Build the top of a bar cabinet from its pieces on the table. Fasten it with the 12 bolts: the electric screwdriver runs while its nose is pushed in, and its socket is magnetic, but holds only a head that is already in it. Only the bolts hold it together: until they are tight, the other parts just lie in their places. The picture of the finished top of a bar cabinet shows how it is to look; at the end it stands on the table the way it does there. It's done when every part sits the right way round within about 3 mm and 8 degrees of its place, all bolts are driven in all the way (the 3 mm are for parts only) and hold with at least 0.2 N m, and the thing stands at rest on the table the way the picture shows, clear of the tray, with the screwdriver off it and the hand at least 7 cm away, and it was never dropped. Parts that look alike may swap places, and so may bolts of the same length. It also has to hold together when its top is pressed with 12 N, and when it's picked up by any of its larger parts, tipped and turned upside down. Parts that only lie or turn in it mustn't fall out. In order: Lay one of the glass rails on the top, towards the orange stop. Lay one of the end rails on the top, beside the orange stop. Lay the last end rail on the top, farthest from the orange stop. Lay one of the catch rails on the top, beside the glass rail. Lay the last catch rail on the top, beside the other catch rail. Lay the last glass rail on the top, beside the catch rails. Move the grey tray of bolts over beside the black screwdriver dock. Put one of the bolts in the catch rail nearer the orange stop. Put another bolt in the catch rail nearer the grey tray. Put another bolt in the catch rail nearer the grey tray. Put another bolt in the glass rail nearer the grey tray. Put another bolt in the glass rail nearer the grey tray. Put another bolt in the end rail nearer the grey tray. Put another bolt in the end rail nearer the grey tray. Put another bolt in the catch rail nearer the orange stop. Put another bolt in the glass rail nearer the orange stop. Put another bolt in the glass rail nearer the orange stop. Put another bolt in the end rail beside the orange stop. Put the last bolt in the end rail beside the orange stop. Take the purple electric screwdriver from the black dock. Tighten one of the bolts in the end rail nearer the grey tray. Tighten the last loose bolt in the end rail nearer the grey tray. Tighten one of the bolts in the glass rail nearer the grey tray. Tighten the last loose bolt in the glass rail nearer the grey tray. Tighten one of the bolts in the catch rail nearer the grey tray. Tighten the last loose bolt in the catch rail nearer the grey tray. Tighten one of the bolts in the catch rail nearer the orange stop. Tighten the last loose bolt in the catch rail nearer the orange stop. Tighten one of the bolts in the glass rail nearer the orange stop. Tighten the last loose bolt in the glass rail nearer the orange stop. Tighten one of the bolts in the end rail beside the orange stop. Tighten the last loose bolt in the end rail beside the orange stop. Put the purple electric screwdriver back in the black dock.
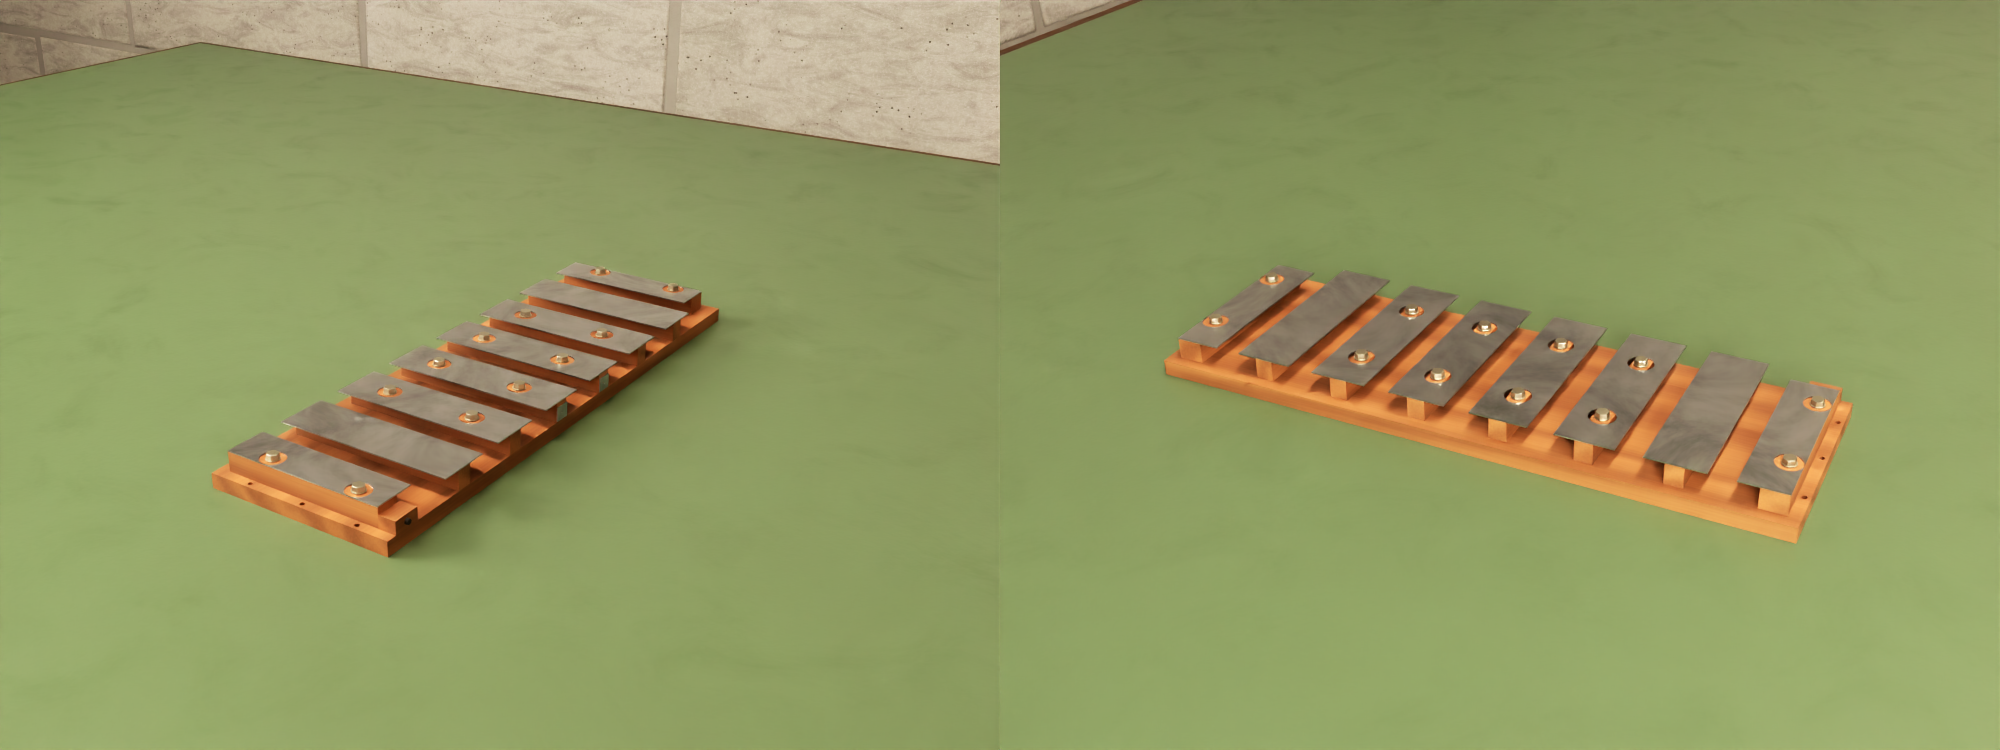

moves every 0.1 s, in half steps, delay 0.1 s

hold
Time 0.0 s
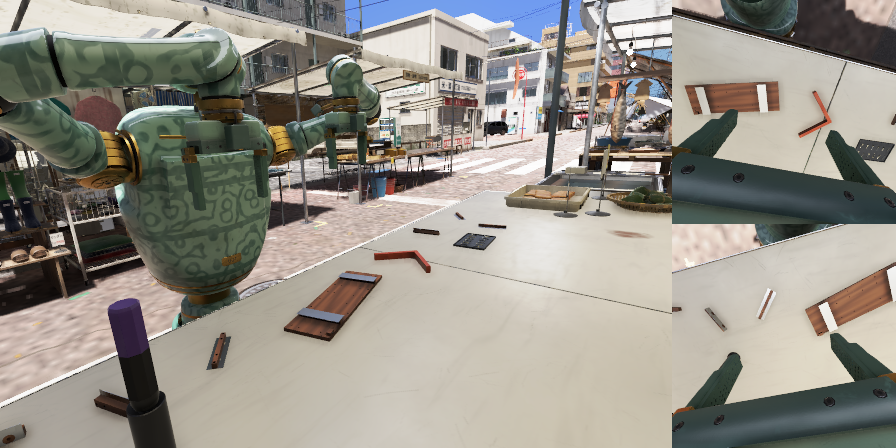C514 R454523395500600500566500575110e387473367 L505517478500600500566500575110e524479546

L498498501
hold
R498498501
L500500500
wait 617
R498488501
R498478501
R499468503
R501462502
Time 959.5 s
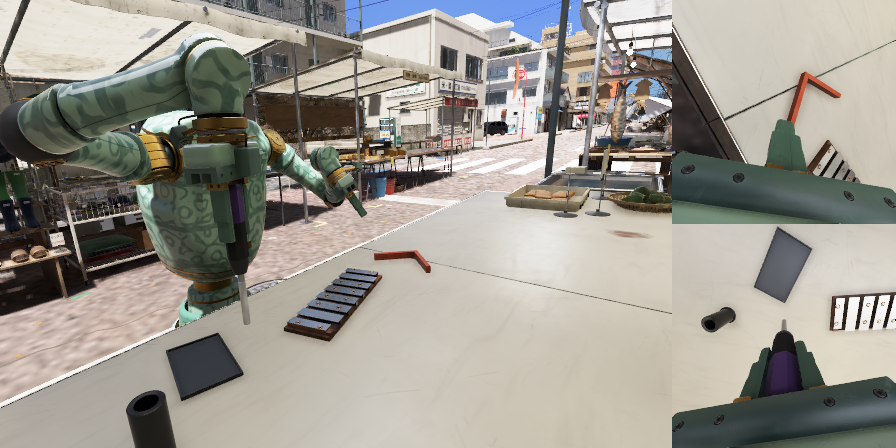C514 R459530368500600500527500596029e390491382 L518560518551582476519462410000e492555589

R457488412 L550506583493470526500
R457488412498496501500 L549510586495470526500e485470560
R456490414 L548512584497470525500
R458490420498498501500 L548514584497468525500e486476542
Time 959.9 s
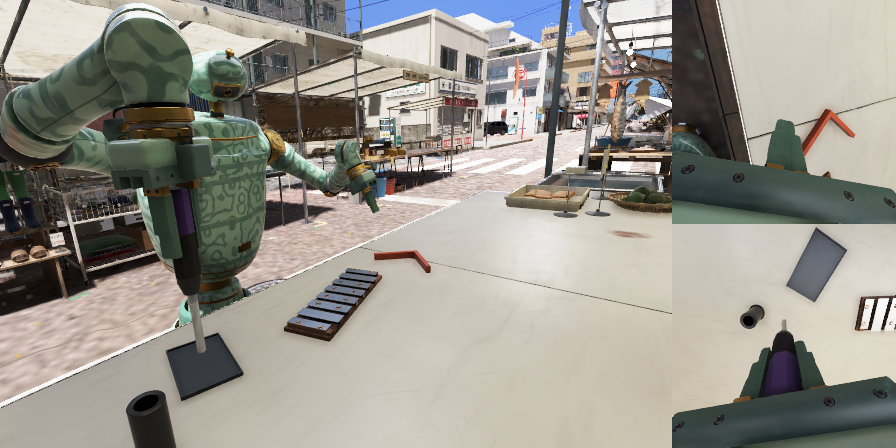C514 R448528346500600500524500597029e388492381 L531562539537591483550465421000e489546608

R463494428498498501500 L549516582499466524500
R474496444 L548518578500468522500
R483496464498498501500 L540516570501472519500
R492496480 L532512558500478515500e498488512
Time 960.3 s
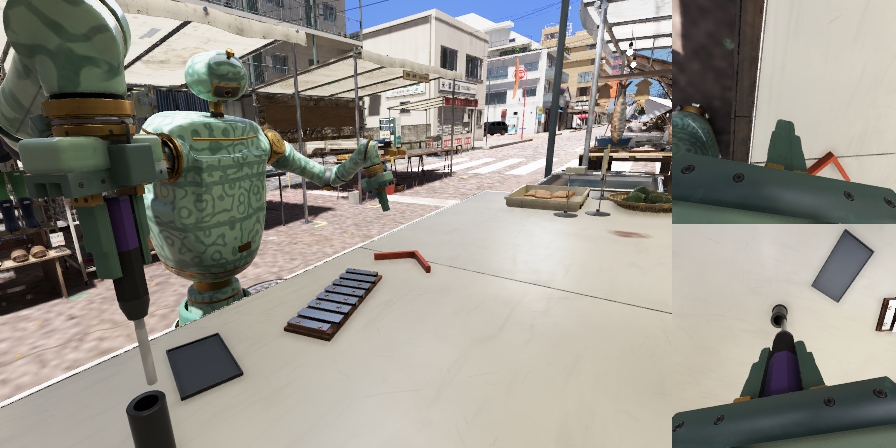C514 R442527333499600500523500597029e392492382 L541566556523597489573475436000e487541615

L521508541500484511500
L513506527502490506500
hold
hold
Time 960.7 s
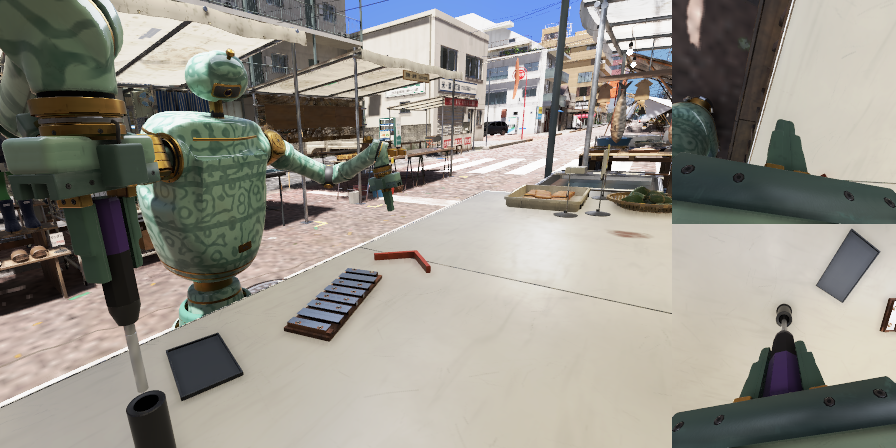C514 R442527332499600499523501597029e393492382 L544567562519598491579480442000e487540616

hold
hold
hold
R498500501
R498504501
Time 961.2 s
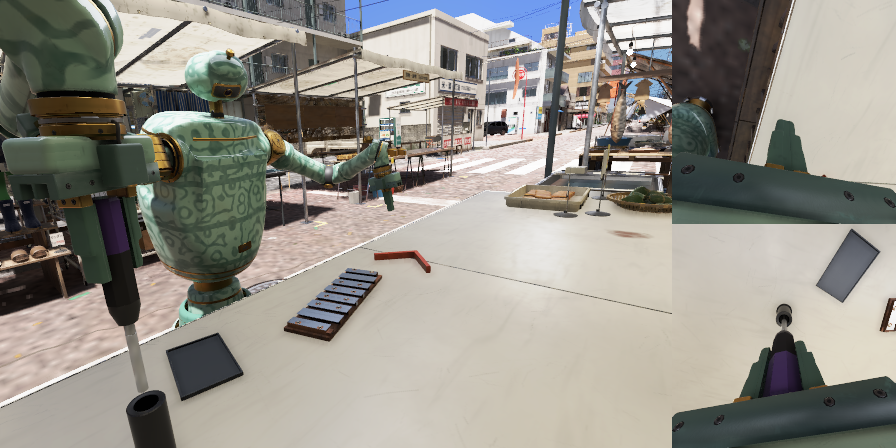C514 R442528332499600499523501597029e393492382 L544567562519598492579480442000e487540616

R497514499
R497524499
R498534501499498498500
R496542501
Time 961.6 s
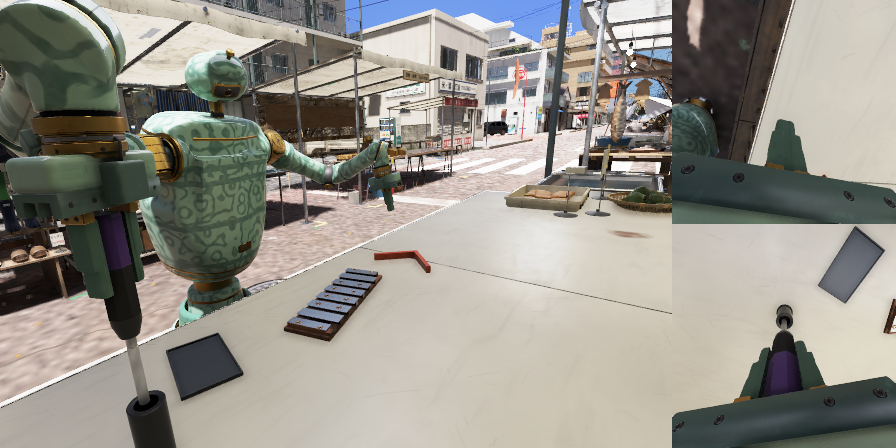C514 R442533332500600499522501597029e391495381 L544567562519598492579480442000e487540616

R496544501500500500500
R498546501
R501544502
R501540502
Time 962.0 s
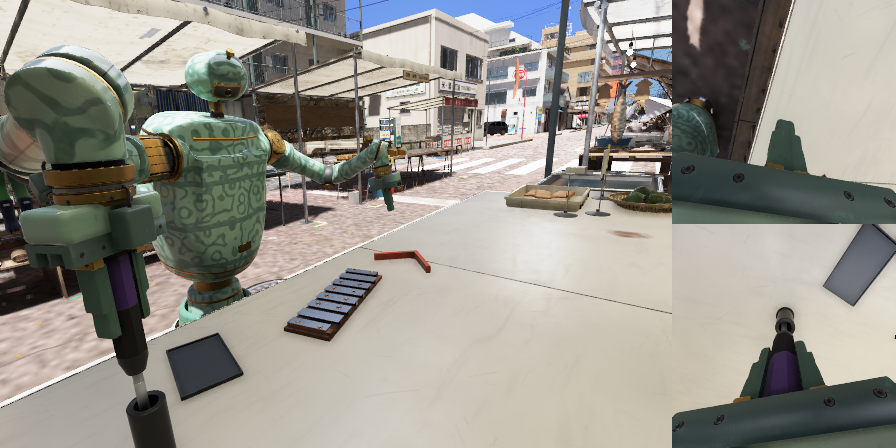C514 R441544332500600499522501598029e389499380 L544567562519598492579480442000e487540616

R498532501
R498524501
R499520503
R501516502
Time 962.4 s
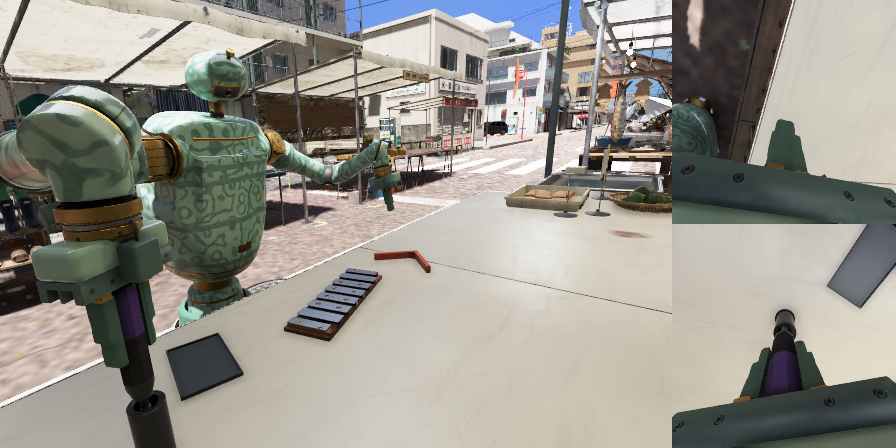C514 R441551332500600499522501597029e388502380 L544567562519598492579480442000e487540616

R500514500
R500514500
R501512502
R499506503
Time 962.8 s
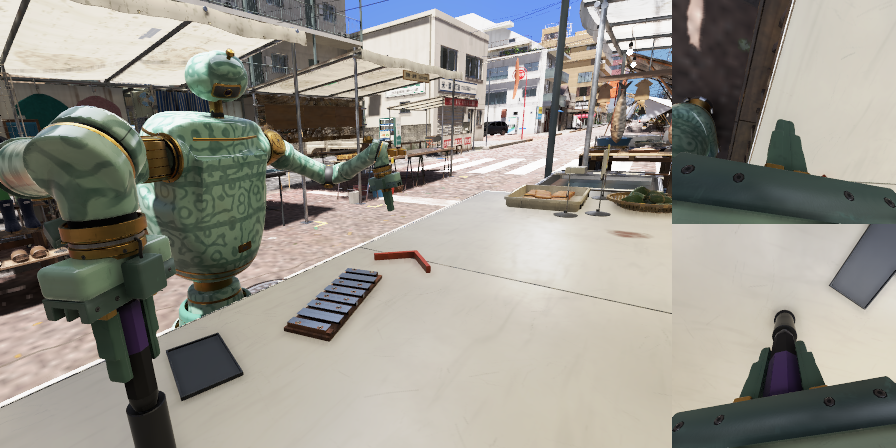C514 R442555332500600499522501598029e388503380 L544567562519598492579480442000e487540616

R498502501
hold
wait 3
R500504500500500500519
hold
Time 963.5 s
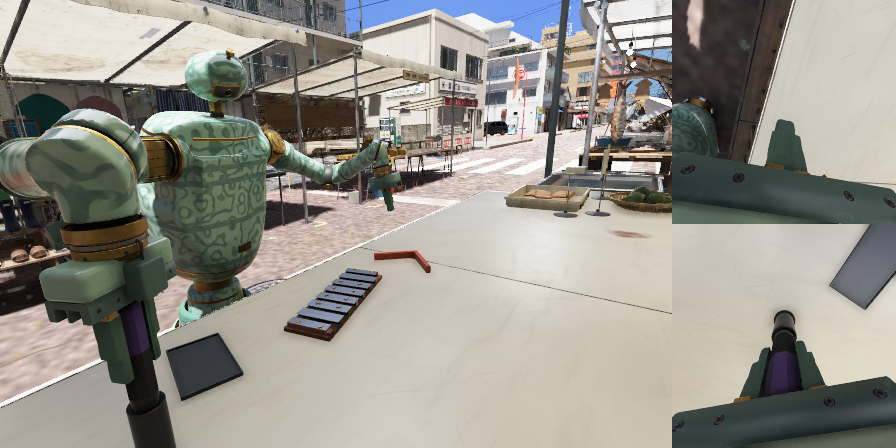C514 R442555332500600499522501598029e388503380 L544567562519598492579480442000e487540616

hold
hold
R498498501
R498494501 L501498502
R498486501 L501498502500500500530
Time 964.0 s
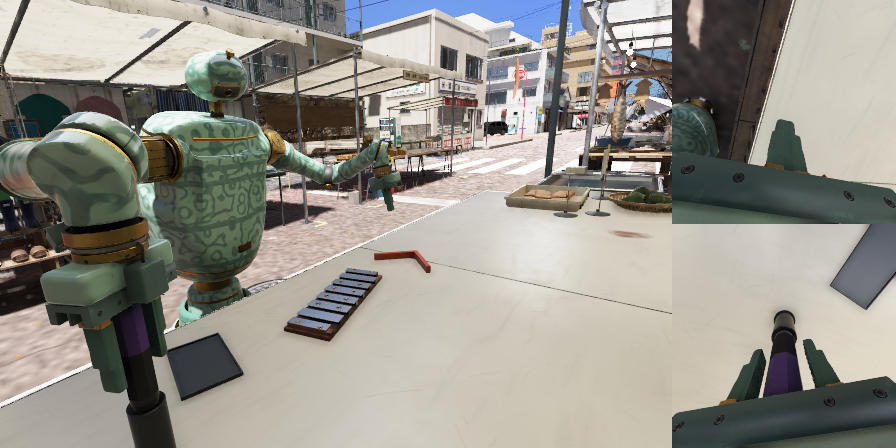C514 R442555332500600499522501598048e388504380 L544567562519598492579480442000e487540616

R498474501 L502500499
R498464501
R499456498
R499452498 L500500500
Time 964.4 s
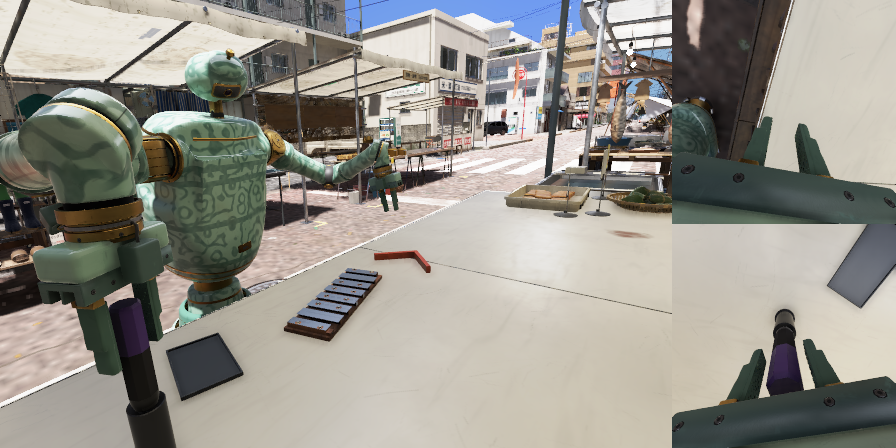C514 R441548332500600499522501598048e388501380 L545567562519598492579480442030e488540615

R500448500e508474503
R498448501 L500500500
R496448501
R498450501
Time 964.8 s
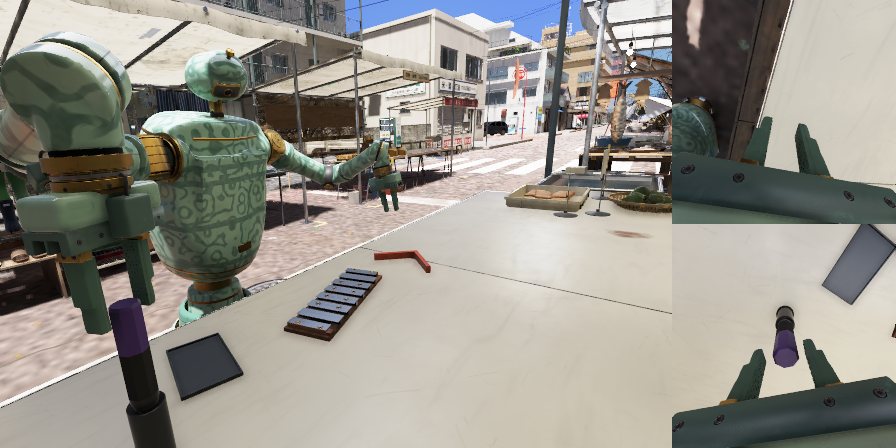C514 R441538332500600499522501598048e389497381 L545568562519598492579480442030e488540615

R501452502
R501460502
R500472500
R498482501
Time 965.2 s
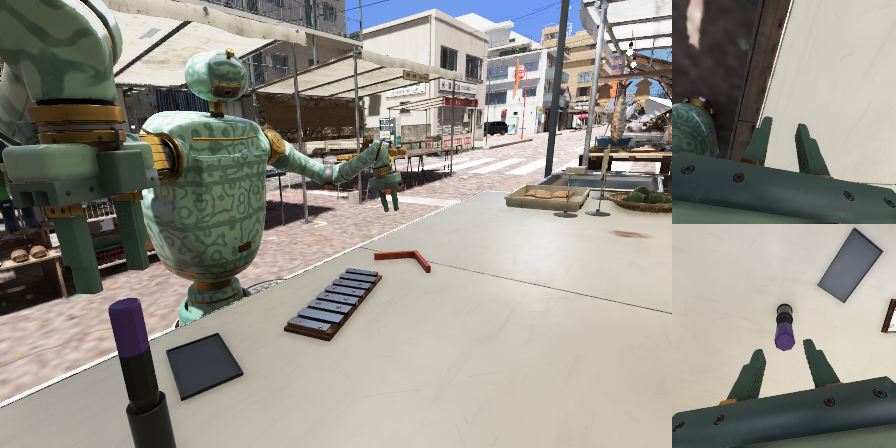C514 R441528332500600499522501598048e393492382 L545568562519598492579480442030e488540615

R498490501
hold
R500498500
hold
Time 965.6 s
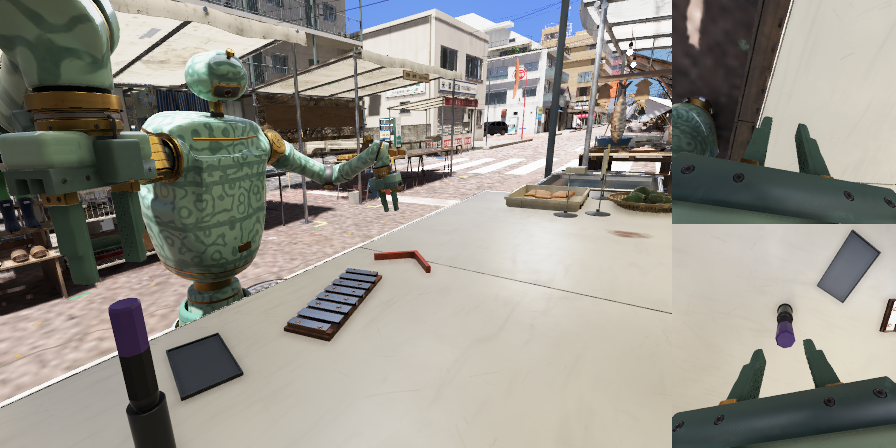C514 R441526332500600499522501598048e393491382 L545568562519598492579480442030e488540615

hold
hold
hold
hold
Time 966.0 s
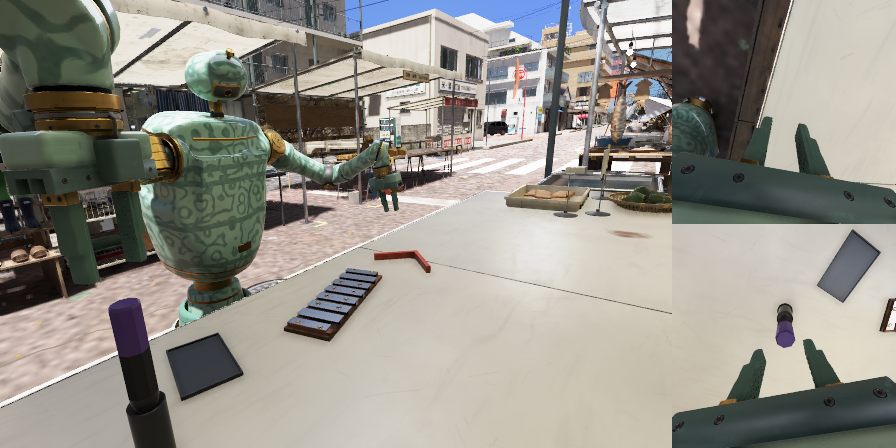C514 R441526332500600499522501598048e393491382 L545568562519598492579480442030e488540615

hold
hold
hold
hold
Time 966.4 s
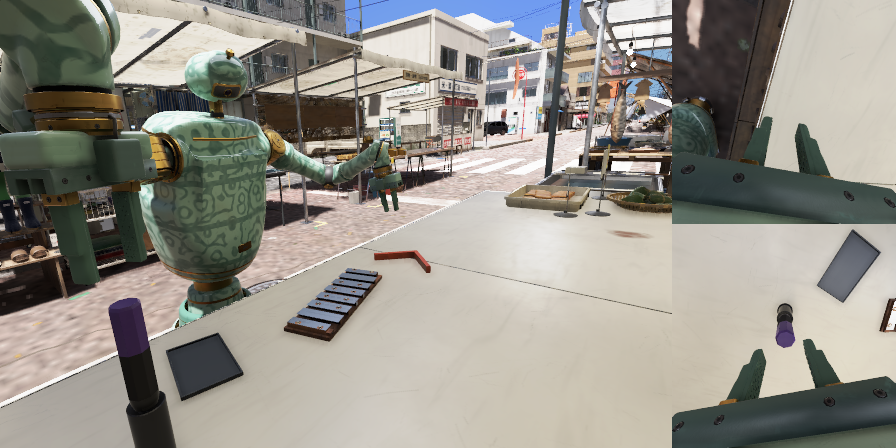C514 R441526332500600499522501598048e393491382 L545568562519598492579480442030e488540615

done
